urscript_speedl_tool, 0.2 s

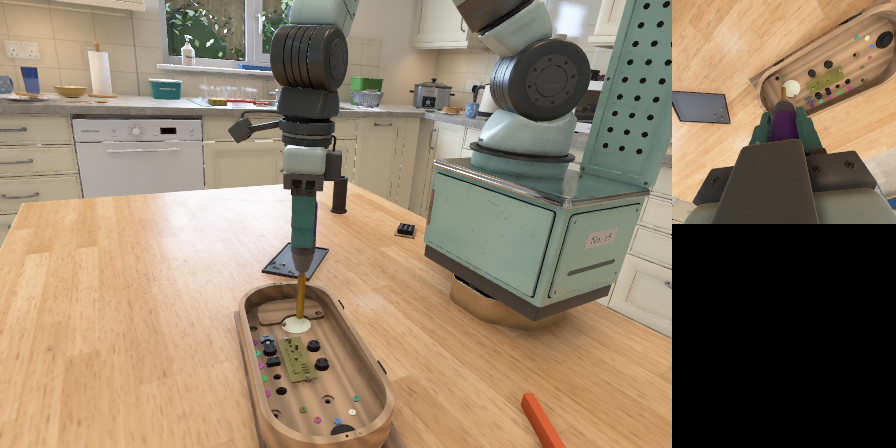R -31 209 525, 0 100 0, 1 0 -100, 34. Camera 370, 2 35 94, 100 -7 0

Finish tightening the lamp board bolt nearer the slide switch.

speedl(in_tool([-0.001, 0.002, -0.004, 0.00, 0.00, 0.00]), a=5)
rq_move(255)
